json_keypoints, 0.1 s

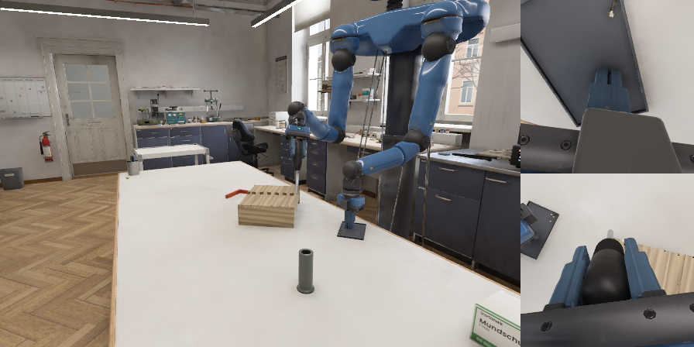R 514 -113 290, 43 46 -77, 85 -50 18, 36. L 427 84 15, 0 0 -100, -3 -100 0, 2. Base. Camera 1428 722 501, -63 -74 -23, -76 65 -2
{"right": {"points": [462.2, -168.3, 383.2, 490.5, -99.0, 285.3, 538.3, -127.3, 295.3]}, "left": {"points": [427.0, 83.7, 135.1, 426.3, 72.8, 15.1, 426.9, 94.5, 15.1]}, "base": [0.0, 0.0, 0.000]}

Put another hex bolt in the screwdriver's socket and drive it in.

{"right": {"points": [436.3, -162.6, 371.5, 454.7, -87.1, 276.9, 499.7, -98.6, 288.7]}, "left": {"points": [426.9, 83.9, 134.2, 426.3, 73.8, 14.2, 426.8, 93.8, 14.2]}}
